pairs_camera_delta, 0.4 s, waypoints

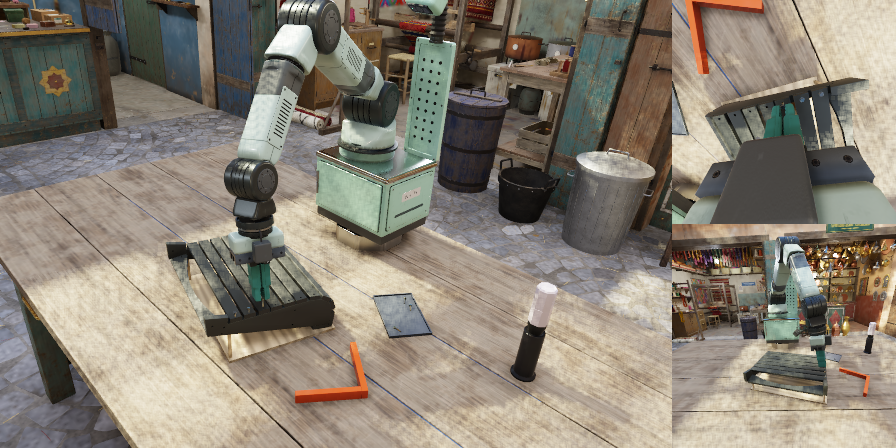R -145 131 986, 3 95 31, -91 15 -38, 6. Camera 713, 5 -88 -47

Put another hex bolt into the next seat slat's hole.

position x=+0 y=+2 z=+1 grip=-1
